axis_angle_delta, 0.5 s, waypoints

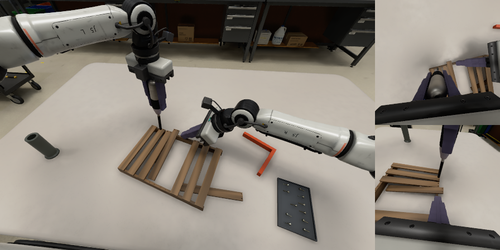R 510 59 41, 22 65 -72, 95 -31 1, 0. L 545 159 159, 4 0 -100, -40 -92 -1, 36. Base. Head 6 48. Camera 146 9 506, 67 7 -74, 11 -99 0

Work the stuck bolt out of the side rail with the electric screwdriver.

right position: -0.2 -0.2 -1.7; rotation: -0.82 0.57 0.02 1.8
left position: 0.0 0.0 -0.1; rotation: -0.17 0.96 -0.21 0.3; gripper: 0.0
base: 0.0 0.0 0.0
